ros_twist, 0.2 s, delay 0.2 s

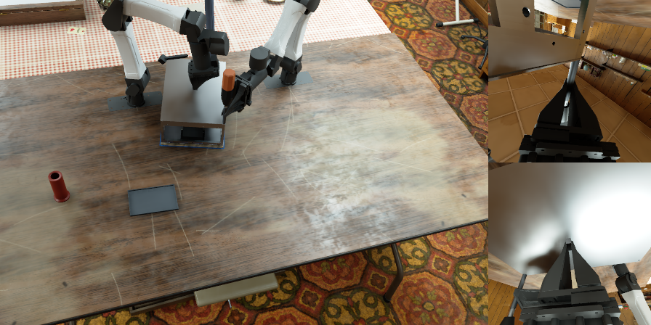R 174 -107 904, 5 19 -98, -97 26 0, 7. L 344 -47 930, 61 -79 -4, 79 61 -2, 9. Camera 1401 -410 2071, -58 25 -78, 29 95 9

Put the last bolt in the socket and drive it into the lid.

right_twist: {linear: {x: -0.002, y: -0.001, z: 0.000}, angular: {x: 0.00, y: 0.00, z: 0.00}}
right_gripper: {position: 0.000}
left_twist: {linear: {x: 0.000, y: 0.000, z: 0.000}, angular: {x: 0.00, y: 0.00, z: 0.00}}
left_gripper: {position: 0.000}
